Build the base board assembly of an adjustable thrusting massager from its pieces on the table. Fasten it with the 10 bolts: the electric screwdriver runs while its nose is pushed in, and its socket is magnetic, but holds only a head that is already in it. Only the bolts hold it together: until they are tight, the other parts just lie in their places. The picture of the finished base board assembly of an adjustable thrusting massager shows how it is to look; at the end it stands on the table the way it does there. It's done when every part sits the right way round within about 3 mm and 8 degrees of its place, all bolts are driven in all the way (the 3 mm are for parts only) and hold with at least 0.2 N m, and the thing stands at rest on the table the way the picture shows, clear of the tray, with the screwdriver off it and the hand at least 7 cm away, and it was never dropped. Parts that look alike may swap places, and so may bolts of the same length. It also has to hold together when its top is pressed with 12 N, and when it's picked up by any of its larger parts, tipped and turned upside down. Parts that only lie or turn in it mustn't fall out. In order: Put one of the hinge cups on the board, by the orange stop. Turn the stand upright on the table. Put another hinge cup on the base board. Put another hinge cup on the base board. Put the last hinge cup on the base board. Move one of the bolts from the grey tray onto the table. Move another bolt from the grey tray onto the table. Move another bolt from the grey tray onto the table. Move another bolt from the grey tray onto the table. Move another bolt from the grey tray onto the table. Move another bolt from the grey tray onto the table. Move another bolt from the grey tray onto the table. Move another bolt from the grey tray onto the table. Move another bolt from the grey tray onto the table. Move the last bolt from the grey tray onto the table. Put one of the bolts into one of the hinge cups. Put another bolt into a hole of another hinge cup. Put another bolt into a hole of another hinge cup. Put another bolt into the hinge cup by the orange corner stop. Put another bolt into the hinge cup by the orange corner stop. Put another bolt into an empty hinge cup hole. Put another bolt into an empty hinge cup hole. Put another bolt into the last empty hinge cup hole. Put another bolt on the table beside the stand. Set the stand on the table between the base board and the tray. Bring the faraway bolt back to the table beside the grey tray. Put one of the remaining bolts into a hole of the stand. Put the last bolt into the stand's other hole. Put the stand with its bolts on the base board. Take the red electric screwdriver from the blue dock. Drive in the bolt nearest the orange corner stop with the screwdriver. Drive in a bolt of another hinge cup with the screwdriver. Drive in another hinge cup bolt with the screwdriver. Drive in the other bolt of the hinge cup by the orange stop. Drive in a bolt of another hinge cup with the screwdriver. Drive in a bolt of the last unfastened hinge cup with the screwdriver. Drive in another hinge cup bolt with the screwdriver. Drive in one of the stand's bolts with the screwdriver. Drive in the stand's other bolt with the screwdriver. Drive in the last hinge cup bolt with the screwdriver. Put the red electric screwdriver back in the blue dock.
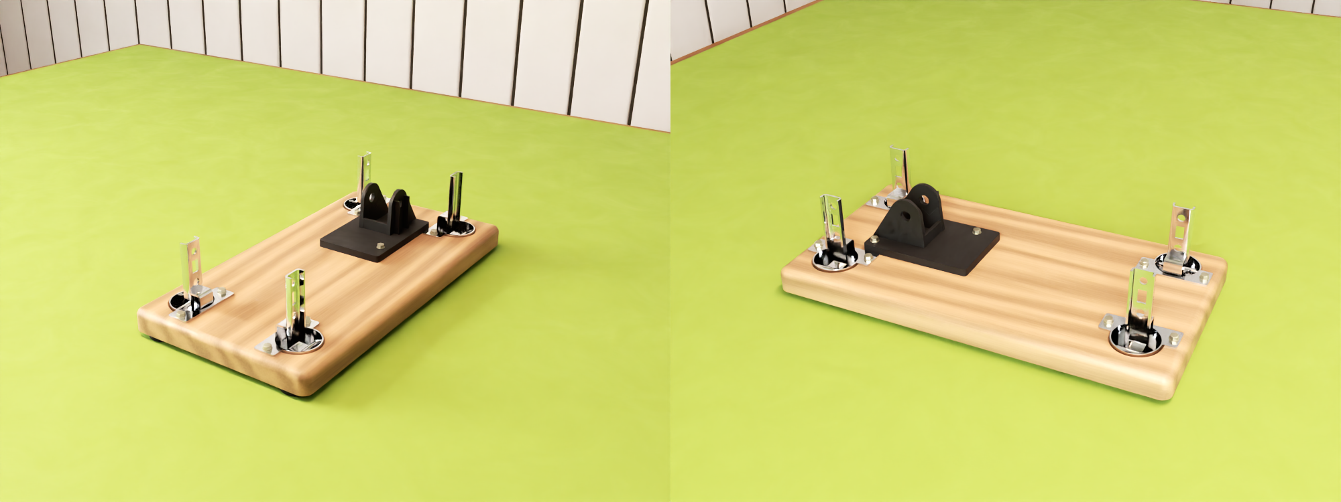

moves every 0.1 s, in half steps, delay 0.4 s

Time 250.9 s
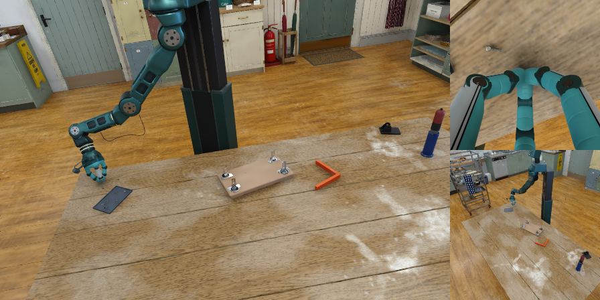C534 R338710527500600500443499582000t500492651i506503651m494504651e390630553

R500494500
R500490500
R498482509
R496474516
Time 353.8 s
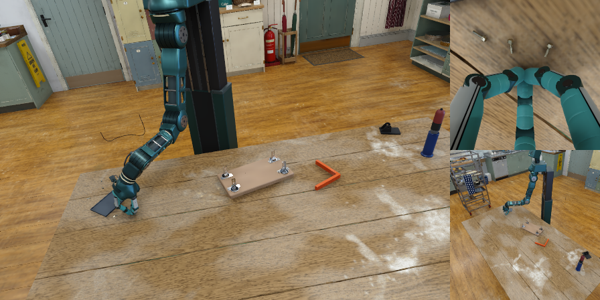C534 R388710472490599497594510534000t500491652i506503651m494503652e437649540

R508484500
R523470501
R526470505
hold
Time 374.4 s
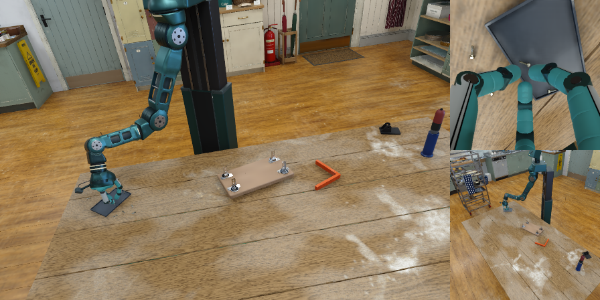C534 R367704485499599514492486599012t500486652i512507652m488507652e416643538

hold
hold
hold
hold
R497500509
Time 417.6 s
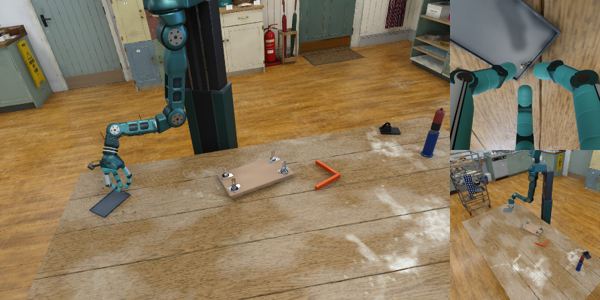C534 R371704504509599486545509589024t500480653i517510652m483510652e433651557

R500506500
R500506500
R502506499
R501502498
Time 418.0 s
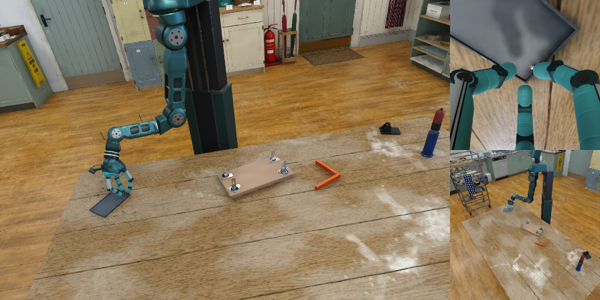C534 R373707500509599486545508589024t500480653i517510652m483510652e433651556

R501500496
R503500495
R503500495
R504500493
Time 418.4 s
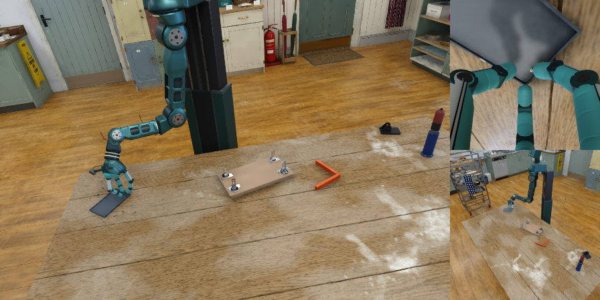C534 R373708500509599486545509589024t500480653i517510652m483510652e433651556

R504500493
R502500493
R502500493
R504500493
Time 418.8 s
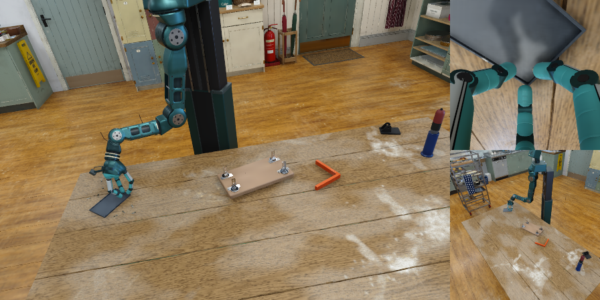C534 R373708499509599486545509589024t500480653i517510652m483510652e433651556

R504500493
R504500493
R501494496
R500488500
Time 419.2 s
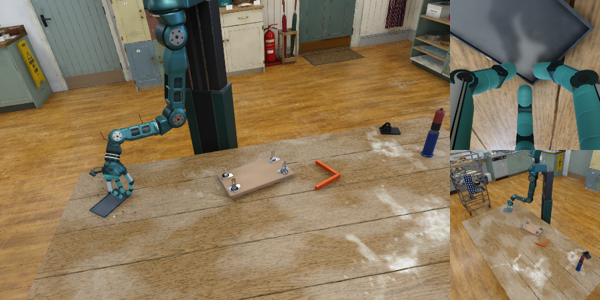C534 R374708498509599486545509589024t500480653i517510652m483510652e433651555

R499484502
R499486504
R495490510
R493494517
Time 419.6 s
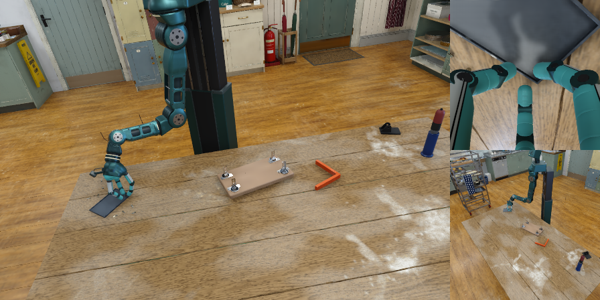C534 R375708496509599486545509589024t500480653i517510652m483510652e433651555

R491496519
R492496521
R496498514
R497500505
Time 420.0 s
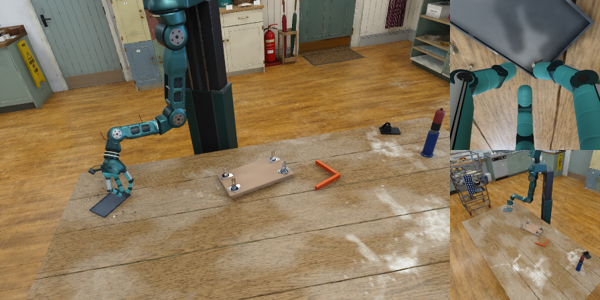C534 R374705497509599486545509589024t500480653i517510652m483510652e433651555

R500500500
hold
hold
hold
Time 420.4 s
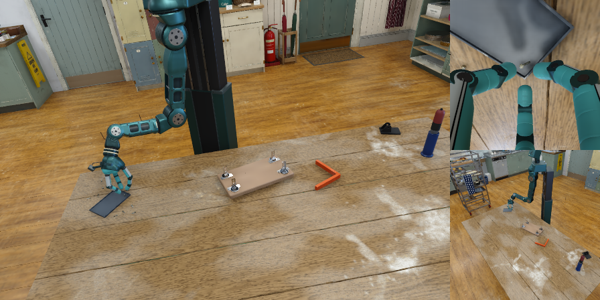C534 R372704501509598485545509589024t500480653i517510652m483510652e433651556

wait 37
Rt500504499i498499500m502499500
Rt500506499i496498500m504498500
R500500500500498500500t500505500
R500500500501494502500t500501500i498499500m501499500
R502500501503490503500t500506497i492495496m508495496
R503498503504482507500t500513494i484491491m516491491
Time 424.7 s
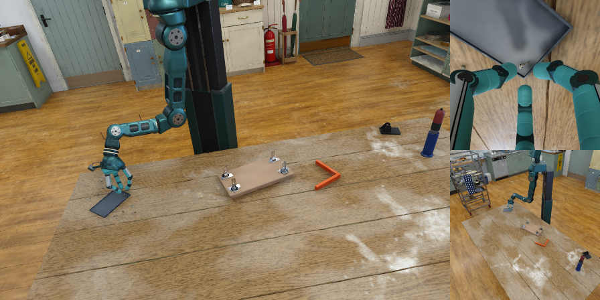C534 R372704501509599486545509589021t500482652i517510652m484509652e433651556

R504498505505472509500t500516492i480488487m520488487
R506498506505454515500i486492491m514492491
R506496505504438522500t500493503i506504504m494504504
R506496500503434524500
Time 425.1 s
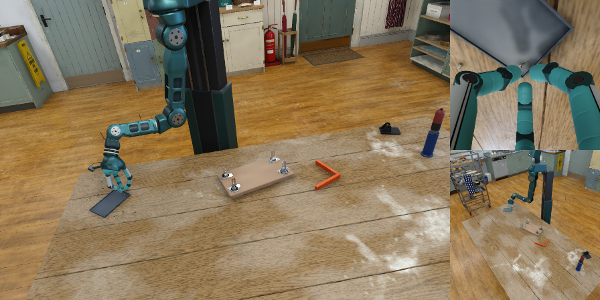C534 R373704502508599488540508591008t500488651i511506650m489506650e433651556

R505498494500440521500t500494503
R505498494500458515500
R503498495498474509500
R501500498499486504500
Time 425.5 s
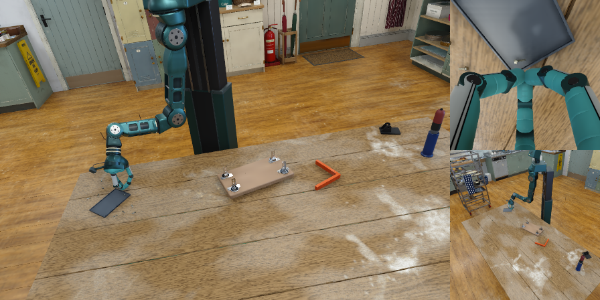C534 R374703503498600492502508600002t500490650i508505650m492504650e433651556

R500502500498494501500
R499502498500498500500
R500502500
R500502500500500500500
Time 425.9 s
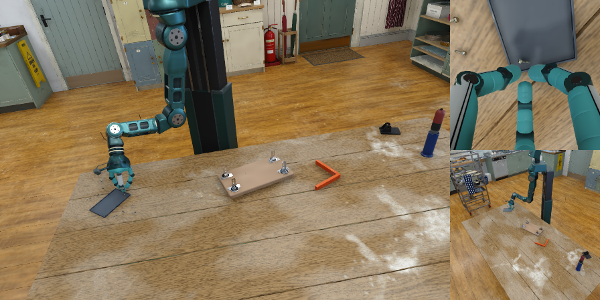C534 R374703502490599490473507596012t500486652i512507652m488507652e433651556

hold
R500502500
R500502500
R500502500
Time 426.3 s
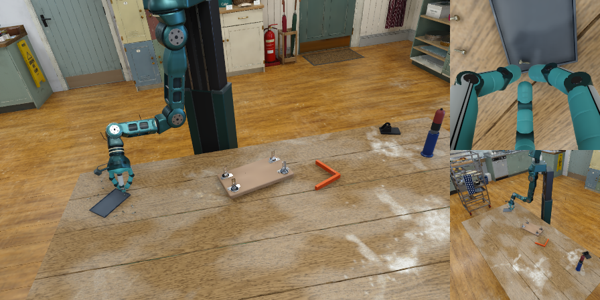C534 R374703502490599490471507596012t500486652i512507652m488507652e433651556

R500502500
hold
hold
R501500502
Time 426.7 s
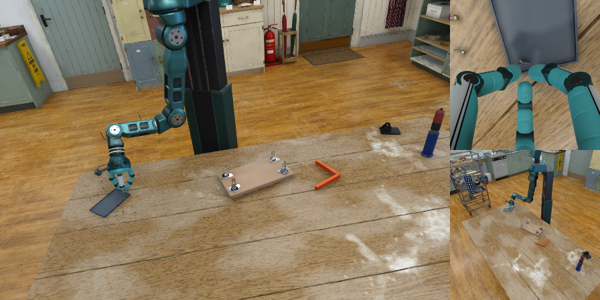C534 R374704502490599490471507596012t500486652i512507652m488507652e433651556

hold
R500500500
hold
hold
hold
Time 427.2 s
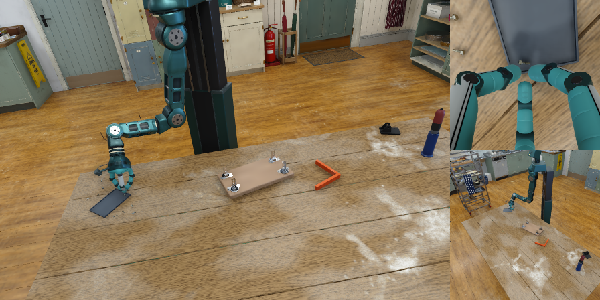C534 R374704502490599490471507596012t500486652i512507652m488507652e433651556

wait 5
R499500496
R497500490
R496500487
R496500487
R497506490
R498514494
R499516498
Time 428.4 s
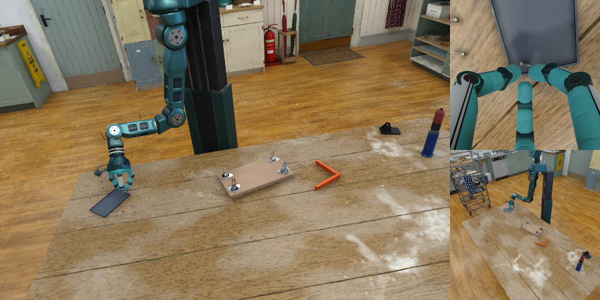C534 R374704501490599490471507596012t500486652i512507652m488507652e432651555

R500512500
R500510500
R500510500
R500508500
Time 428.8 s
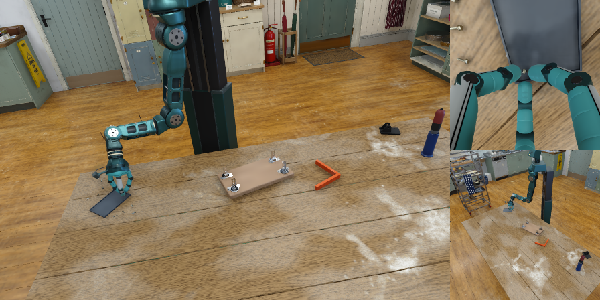C534 R373706499490599490471507596012t500486652i512507652m488507652e431651554

hold
R497500497
R494500494
R493502492
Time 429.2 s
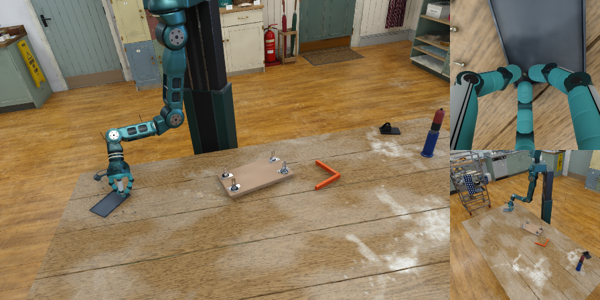C534 R373708499490599490471507596012t500486652i512507652m488507652e431651554

R491502490
R491500490
R491500490
R491500490
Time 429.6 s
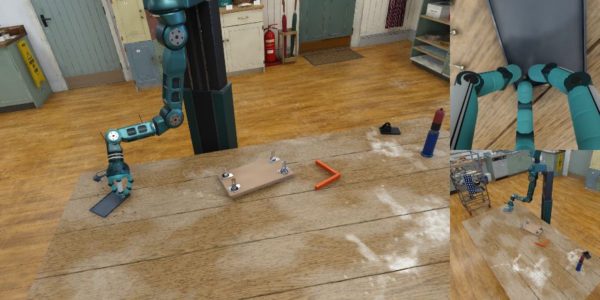C534 R372709498490599490471507596012t500486652i512507652m488507652e430650554

R491498490
R494494494
R499490498
R502486499
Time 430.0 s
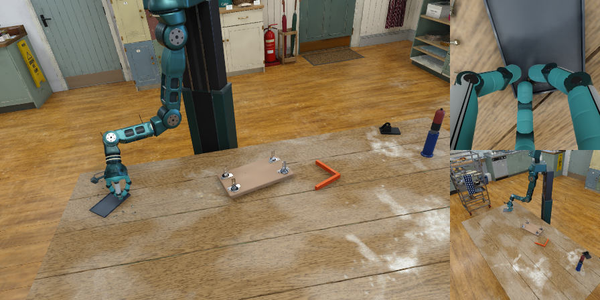C534 R371709496490599490471507596012t500486652i512507652m488507652e428650552

R502486501
R501486502
R501488502
R501490502
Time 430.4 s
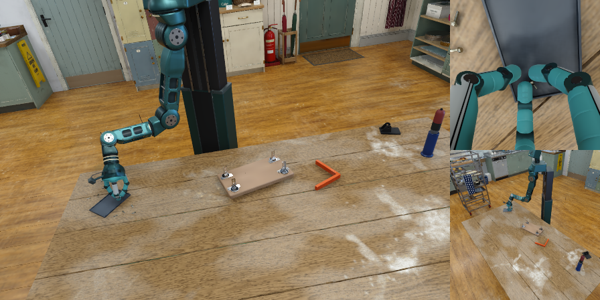C534 R369708494490599490471507596012t500486652i512507652m488507652e426649551

hold
hold
hold
hold
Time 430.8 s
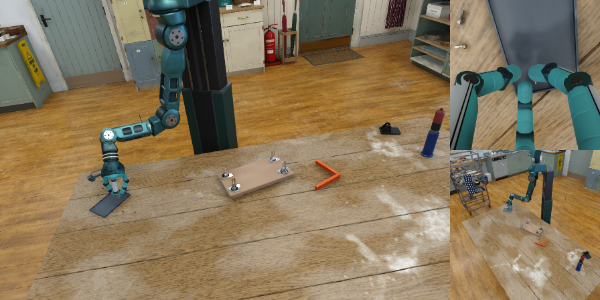C534 R370705495490599490471507596012t500486652i512507652m488507652e427649551

hold
hold
R503500510
R506500521
R506500519
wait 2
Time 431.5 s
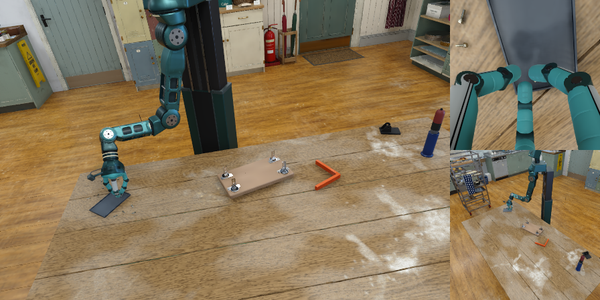C534 R370704495490599490471507596012t500486652i512507652m488507652e427649551

hold
hold
hold
hold
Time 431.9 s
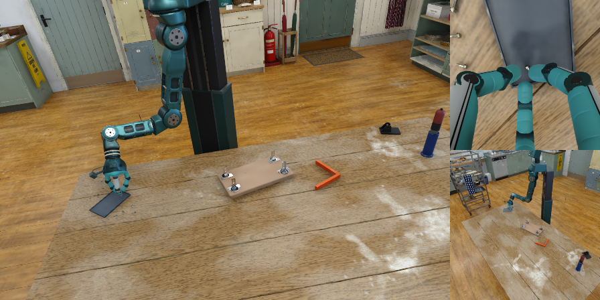C534 R371704498490599490471507596012t500486652i512507652m488507652e429650553

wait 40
R501500502500502500500t500502499i498499499m502499499
R499500502498508499500t500505498i494497497m506497497
R500498506494520494500t500508497i490494495m510494495
R500498515490540488500t500506497
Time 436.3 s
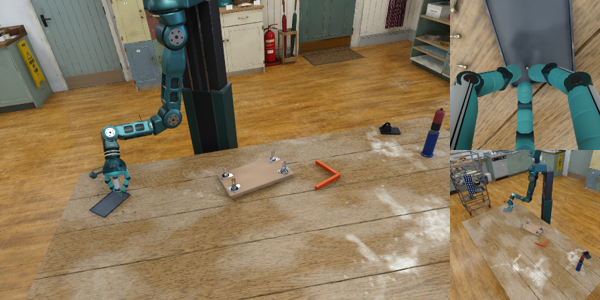C534 R370704498490599490471507596012t500486652i512507652m488507652e429650553

R501498516485550486500t500496502i504503503m495503503
R502500514483548486500m495503503
R501502510488538489500
R499504504494520494500
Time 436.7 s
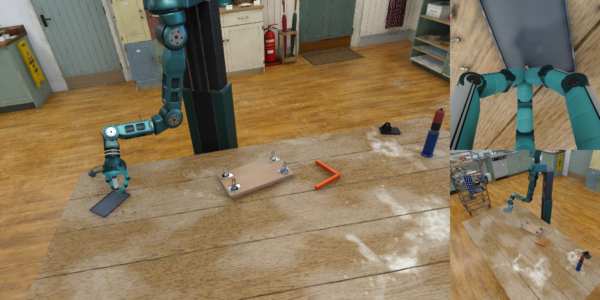C534 R370704499492599488483511598000t500491650i507504649m493504650e429650554

R498504501
R500506500
R500504500
R500502500
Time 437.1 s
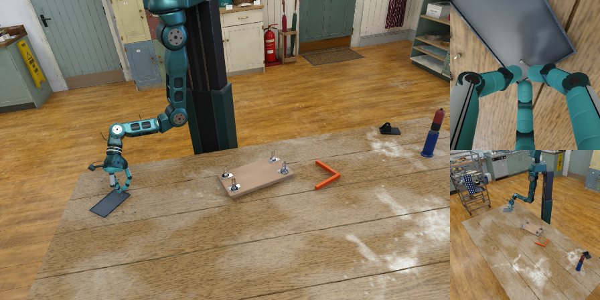C534 R371704501497598480515520597010t500487652i511506652m489506652e435652558

hold
hold
hold
hold
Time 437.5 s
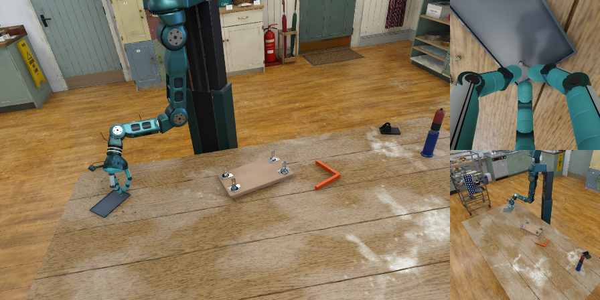C534 R371705501497598479516521596010t500486652i511507653m489507652e435652558

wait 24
R499502498500502500500
R498506494500506500500
R495512489500508500500
R494514487501510502500
R497512489501510502500
R500512494
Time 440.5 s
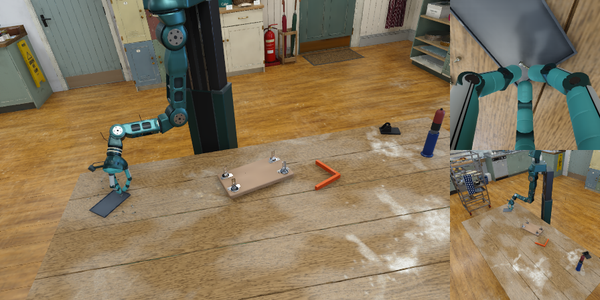C534 R370705501496598479517521596010t500486652i511507653m489507652e435652558

R499512498
R499508498
R500504500t500503500i497498500m503498500
R500504500t500505500i496498500m504498500
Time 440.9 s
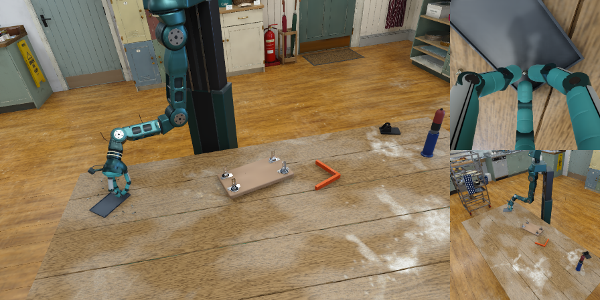C534 R369708499495598480524521595010t500486652i511507653m489507652e435652557

Rt500505500i496498500m504498500
Rt500505500i496498500m504498500
Rt500505500i496498500m504498500
Rt500503498i497498498m503498498
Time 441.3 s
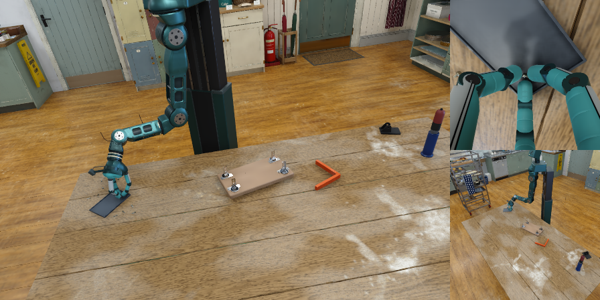C534 R369709499494598480524521595007t500488653i510506652m490506652e435652557

Rt500505497i494496496m506496496
hold
Rt500506498i494497497m506496497
hold
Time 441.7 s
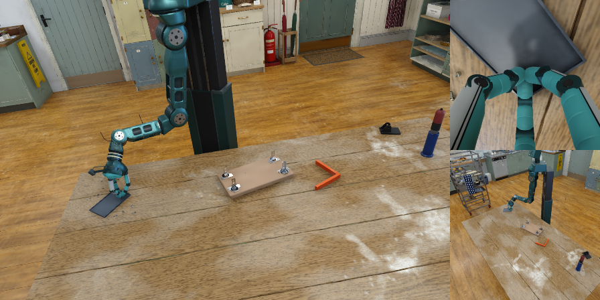C534 R369709499494598480524521595000t500493653i506504653m494504653e435652557

hold
R501500502
R501496502
R500490500
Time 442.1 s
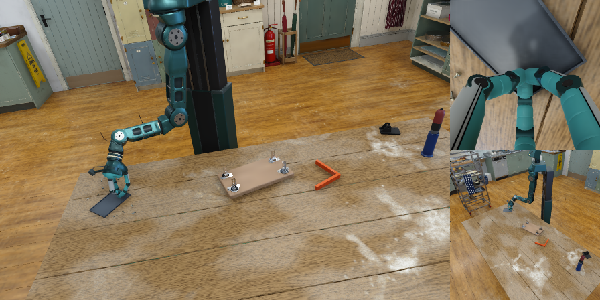C534 R369709498494598480524521595000t500495652i505503651m496503651e435652557

R501480502i493496496m506496496
R506470513t500506497i492495496m507496496
R511470522t500507496i491495495m509495495
R508482514t500508495i490494494m510494494
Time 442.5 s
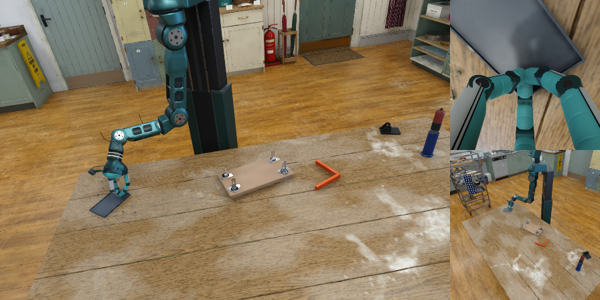C534 R369709499494598480524521595000t500494652i505503652m495503652e435652557

R504494505t500509495i489494493m511494493
Ri488493492m512493492
Rt500510494i487492491
Rt500511494i486492491m514492491
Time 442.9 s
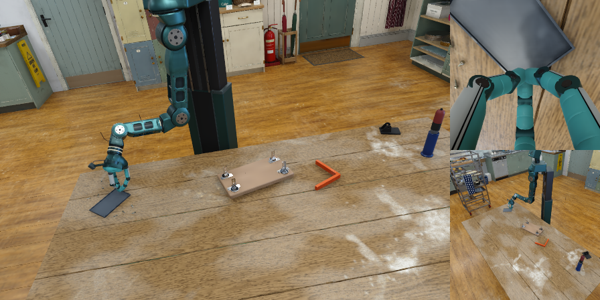C534 R371703502494598480524521595000t500494652i505503652m495503652e437652559

Rt500512493i485491490m515492490
hold
hold
hold
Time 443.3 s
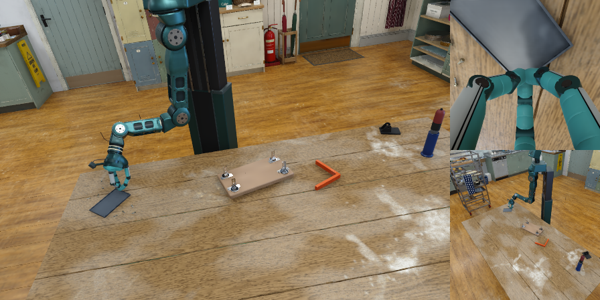C534 R371703502494598480524521595000t500495652i505503652m495503652e438652559

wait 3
R498500501
R496498501502496499500
R490496507507488502500
R480494517514480504500
R470494526521468506500
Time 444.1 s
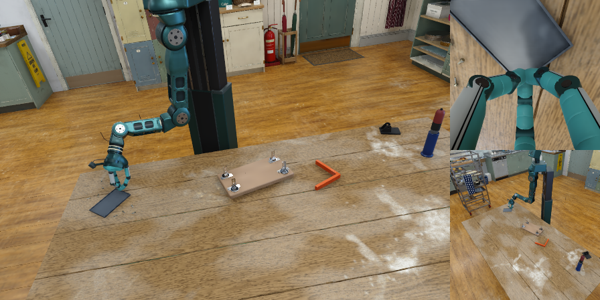C534 R371703502494598480524521595000t500495652i505503652m496503652e438652559

R460496533525454507500
R453498537525446505500
R451500538521438502500
R451506538516432499500
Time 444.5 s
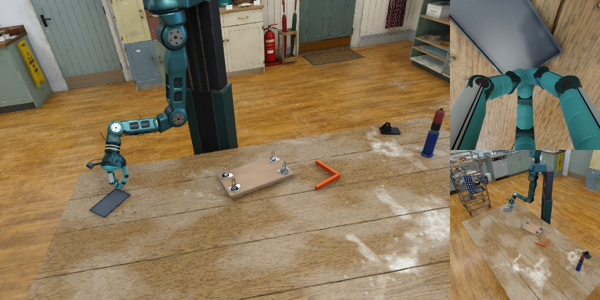C534 R368702504494599487512514598000t500495652i505503652m496503652e434651558

R455514537511428497500
R462518532506432492500
R472520525499440490500
R482518516497456490500
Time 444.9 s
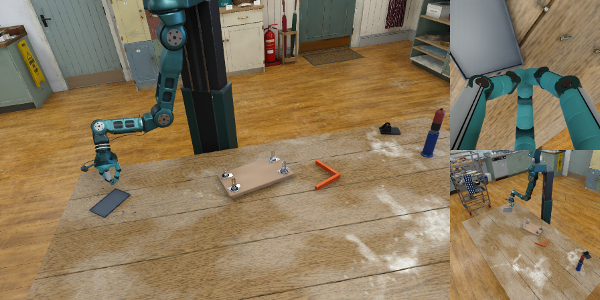C534 R358702513493600501469497595000t500495652i505503652m496503652e420648553

R492514509498476494500
R499512502499492498500
R502512499
R500510500
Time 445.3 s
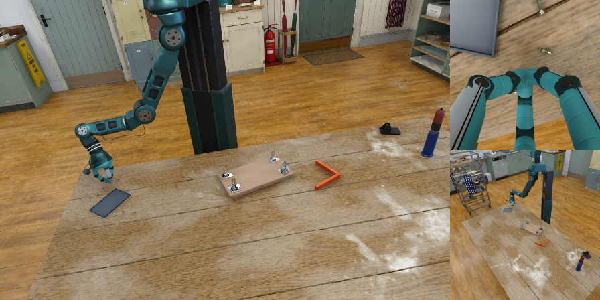C534 R350706520498600501429498570000t500495652i504503652m496503652e403640550

R500506500
hold
R500502500
Rt500510494i487492491m513492491
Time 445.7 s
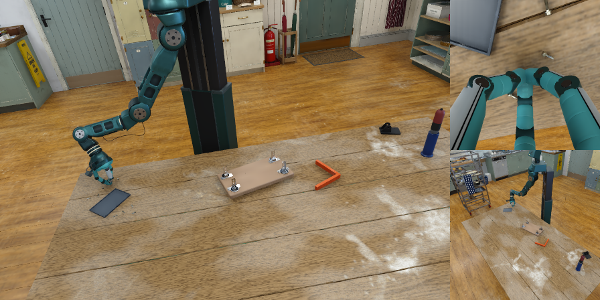C534 R350709520500600500424500565000t500495652i504503652m496503652e399637549

Rt500503497i495497495m505497495
Rt500494500i504502500m496502500
Rt500492501i507504501m493504501
hold
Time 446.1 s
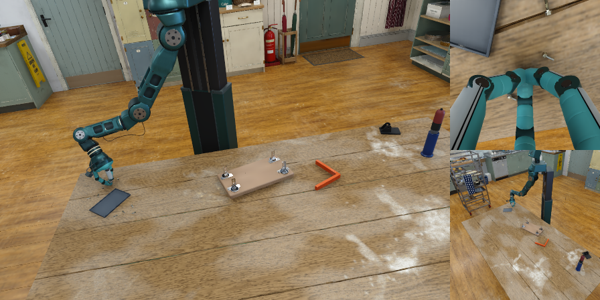C534 R350710520500600500424500565000t500495652i504503652m496503652e398636549

hold
hold
hold
R500498500
